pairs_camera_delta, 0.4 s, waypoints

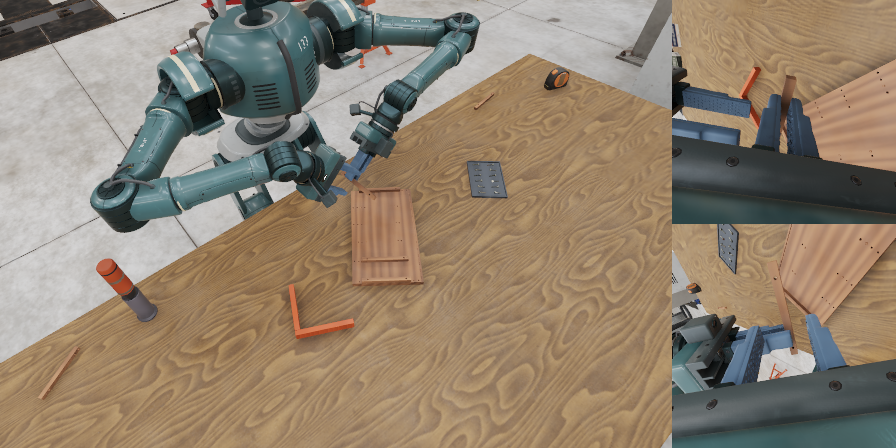R 26 -98 928, 60 9 79, -50 81 29, 44. L 41 -117 978, -50 81 29, 60 10 79, 8. Base. Camera 851, -7 -64 -76

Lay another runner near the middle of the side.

R: position x=+23 y=+5 z=+30 rotation rx=-0.4 ry=-0.2 rz=+0.2 grip=-20 | L: position x=+0 y=+0 z=+0 rotation rx=+0.1 ry=-0.1 rz=+0.0 grip=-8 | base forward=+0 left=+0 turn_left=+0.0
